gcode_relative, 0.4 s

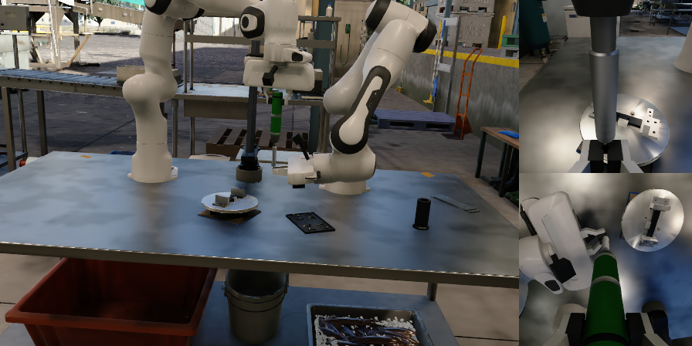R 432 107 1124, -1 -1 -100, -26 -97 1, 30. L 430 115 916, 0 -99 -10, -100 0 -1, 3. Camera 1883 149 1309, -96 -6 -27, -7 100 4

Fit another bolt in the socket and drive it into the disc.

T1 G91 G1 X-0.2 Y0.2 Z-7.0 A0.0 B0.0 C0.0 S0.2
T2 G91 G1 X0.1 Y-0.3 Z-0.2 A0.0 B0.0 C0.0 S0.0
